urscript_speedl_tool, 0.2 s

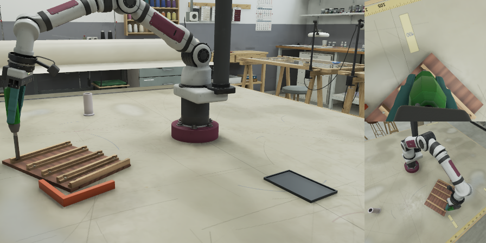R -458 238 919, -25 97 -2, -7 0 100, 29. Camera 379, 0 26 97, 100 0 0

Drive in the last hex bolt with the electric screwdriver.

speedl(in_tool([-0.004, 0.000, 0.001, 0.00, 0.00, 0.00]), a=5)
rq_move(255)
